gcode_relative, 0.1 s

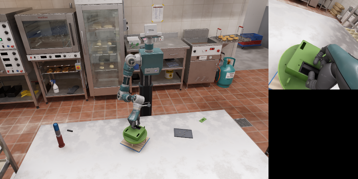R 532 -185 114, 20 8 -98, 76 -64 10, 11, tips 18 28 107, 18 63 107, 7 45 63, -10 43 56, -21 42 51. Base. Camera 1588 -306 1069, -86 9 -50, 12 99 -2

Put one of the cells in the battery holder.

G91 G1 X-2.8 Y-2.7 Z4.5 A0.0 B0.0 C0.0 S11.5
M100 (thumb) 0.0 1.5 -0.2
M100 (index) 0.6 1.6 -0.1
M100 (middle) 0.0 -0.8 4.4
M100 (ring) 0.1 -2.1 4.1
M100 (little) -0.4 -0.2 2.8
